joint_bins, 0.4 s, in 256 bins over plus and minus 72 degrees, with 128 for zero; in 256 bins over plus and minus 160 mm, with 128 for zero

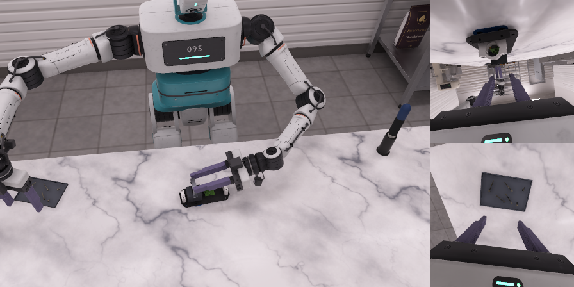R joints 86 72 -90 65 -89 86 -167, 456 -590 812, 0 0 -100, 36 93 0, 90. L joints 44 35 -59 89 127 -43 102, 481 -47 844, 6 -98 -21, 100 6 0, 43. Torso joints 276. Base. Camera 1164 -101 1821, -65 11 -76, 16 99 0

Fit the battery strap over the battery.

128 128 128 128 128 128 128 180 128 127 127 127 127 128 128 67 128 128 128 128
